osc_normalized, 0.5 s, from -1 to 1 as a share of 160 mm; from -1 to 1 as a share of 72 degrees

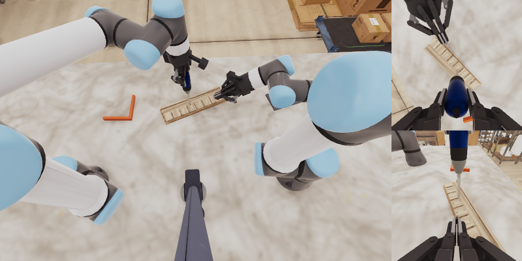R 388 -133 114, 0 80 -60, 100 0 0, 2. L 392 10 236, 2 -10 -99, -92 40 -5, 36. Camera -100 -3 841, 41 -2 -91, -6 -100 0

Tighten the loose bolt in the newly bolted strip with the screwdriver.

[0.001, -0.005, 0.000, 0.000, 0.000, -0.001, 1.00, 0.056, -0.062, -0.049, 0.040, 0.016, -0.001, 0.38]
